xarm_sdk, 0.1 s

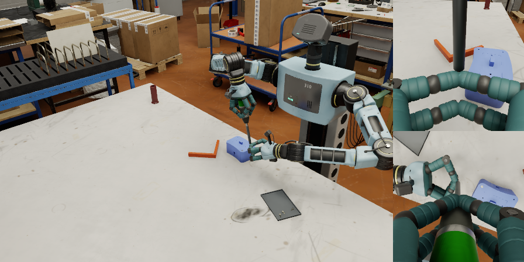R 452 -34 265, -5 23 -97, 23 -94 -23, 0, tips 20 -5 125, 19 5 126, -19 11 129, -19 -15 130. L 446 -5 105, 17 -94 -30, -98 -17 0, 0, tips 19 5 108, 19 -5 108, -19 -5 109, -19 5 109. Base. Camera 1352 833 929, -52 -69 -51, -78 63 -6
right.set_servo_cartesian([452.4, -34.3, 264.8, -166.6, -0.4, 13.8])
right.set_gripper_position(0)
right.move_thumb(19.9, -4.8, 125.4)
right.move_index(18.6, 5.4, 126.2)
right.move_middle(-18.6, 11.1, 128.9)
right.move_ring(-18.6, -15.4, 129.7)
left.set_servo_cartesian([446.4, -4.6, 105.2, -179.3, -72.8, -80.7])
left.set_gripper_position(0)
left.move_thumb(18.6, 4.6, 108.2)
left.move_index(18.6, -4.6, 108.2)
left.move_middle(-18.6, -5.4, 109.1)
left.move_ring(-18.6, 5.1, 109.3)
base.move(0.0, 0.0, 0.0)

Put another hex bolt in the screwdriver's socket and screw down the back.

right.set_servo_cartesian([450.9, -33.0, 266.3, -167.4, -4.6, 32.1])
right.move_thumb(18.1, 9.6, 116.6)
right.move_index(18.6, -21.7, 106.6)
right.move_middle(-18.6, -22.9, 104.2)
right.move_ring(-18.6, 22.1, 104.0)
left.set_servo_cartesian([446.0, -4.6, 105.2, -179.3, -72.7, -80.7])
left.move_thumb(18.6, -0.3, 104.3)
left.move_index(18.6, 3.4, 102.2)
left.move_middle(-18.6, 4.3, 102.1)
left.move_ring(-18.6, -4.8, 101.3)
base.move(0.1, 0.1, 0.0)
